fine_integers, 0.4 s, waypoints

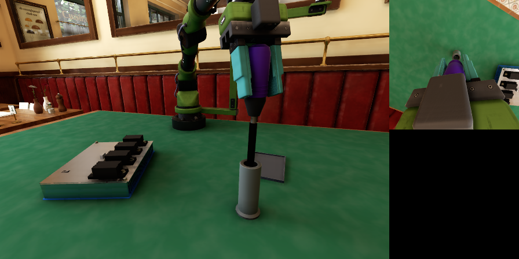R 512 378 246, 26 20 -94, 60 -80 0, 41. Camera 831 410 283, -86 -40 -31, -40 91 -4
51169,37836,24588,-28423,-9541,-4825,4068

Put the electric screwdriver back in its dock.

51164,37725,19956,-28464,-9471,-4819,123
